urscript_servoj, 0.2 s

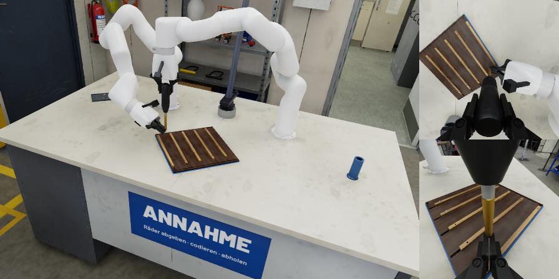R joints 99 -45 -109 148 33 34 -132, 413 -191 70, 0 88 -48, 100 0 0, 2. L joints 51 28 6 72 -4 81 66, 410 -168 273, 1 1 -100, 15 -99 -1, 35. Camera 1533 415 805, -81 -26 -52, -35 93 7
servoj([1.7249, -0.7816, -1.8973, 2.5830, 0.5790, 0.5969, -2.2968]) # right
rq_move(250) # right
servoj([0.8914, 0.4895, 0.1050, 1.2560, -0.0667, 1.4067, 1.1504]) # left
rq_move(156) # left

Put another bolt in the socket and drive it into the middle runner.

servoj([1.7213, -0.7826, -1.8956, 2.5823, 0.5796, 0.6011, -2.2968]) # right
rq_move(255) # right
servoj([0.8871, 0.4967, 0.1079, 1.2435, -0.0650, 1.4195, 1.1301]) # left
rq_move(255) # left
